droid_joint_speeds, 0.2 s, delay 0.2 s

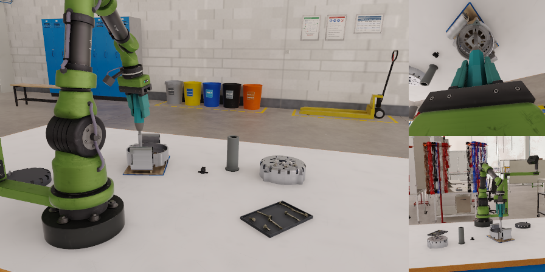R joints 6 6 22 112 -26 60 15, 380 75 188, 21 -4 -98, 19 98 0, 36. Camera -504 -452 383, 91 31 -26, 33 -94 1

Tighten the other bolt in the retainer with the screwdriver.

[-0.01, 0.02, 0.00, 0.03, 0.00, -0.06, 0.04, 1.00]
